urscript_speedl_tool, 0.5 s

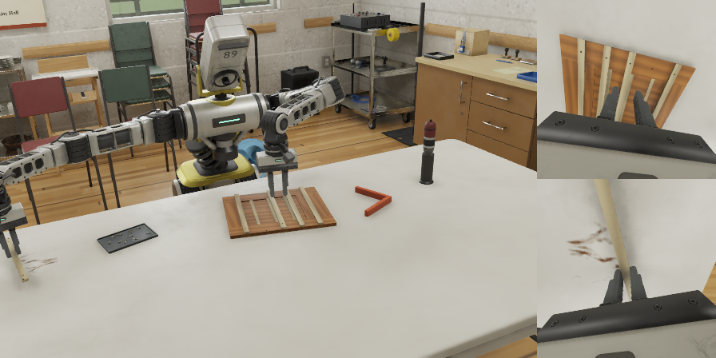R -724 698 1218, 5 100 2, -83 5 -56, 13. L -3 632 1380, 1 100 0, -99 1 -16, 26. Base. Camera 734, -2 39 92, 100 5 0

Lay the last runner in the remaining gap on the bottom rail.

speedl(in_tool([0.049, -0.223, -0.046, 0.55, 0.13, -0.13]), a=5) # right
rq_move(255) # right
speedl(in_tool([0.000, 0.000, 0.000, 0.00, 0.00, 0.00]), a=5) # left
rq_move(194) # left
set_base([0.000, 0.000, 0.000])
